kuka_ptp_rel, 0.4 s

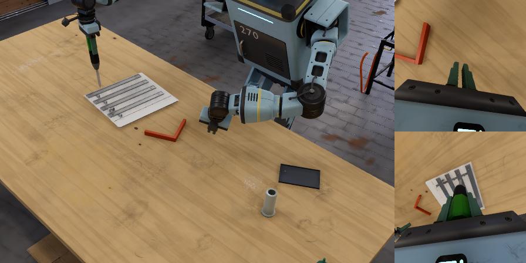R joints 131 48 -119 55 114 -84 19, 597 -467 1007, -1 10 -99, -28 -96 -10, 33. L joints 91 30 -84 87 -85 76 -100, 476 85 836, -25 -34 -91, -48 86 -18, 10. Torso joints 438. Base. Camera 1605 1013 2036, -58 -51 -64, -68 73 3

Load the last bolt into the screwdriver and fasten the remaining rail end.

R: PTP_REL {A1 0.51, A2 -3.40, A3 -6.75, A4 -6.18, A5 1.57, A6 3.26, A7 -8.84}
R: GRIP(0.1)
L: PTP_REL {A1 2.12, A2 12.96, A3 -1.60, A4 11.75, A5 -4.23, A6 3.84, A7 -20.92}
L: GRIP(9.8)
SET_torso({t1 -8.2})
